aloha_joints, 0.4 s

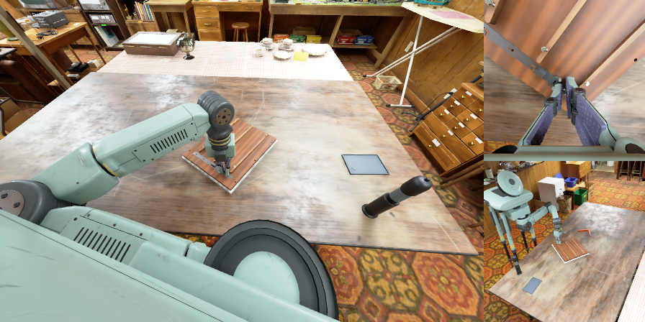R joints -100 97 81 133 78 92 -55, 513 188 804, -2 0 -100, 36 -93 -1, 6. Torso joints 564. Base. Head 19 53. Camera 226 24 1285, 56 19 -80, 32 -95 0
[-1.749, 1.695, 1.417, 2.321, 1.368, 1.611, -0.953, 0.05, 0.564, 0.000, 0.000, 0.000, 0.326, 0.932]

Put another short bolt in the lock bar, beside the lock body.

[-1.750, 1.692, 1.425, 2.324, 1.376, 1.606, -0.954, 0.00, 0.564, 0.000, 0.000, 0.000, 0.326, 0.932]
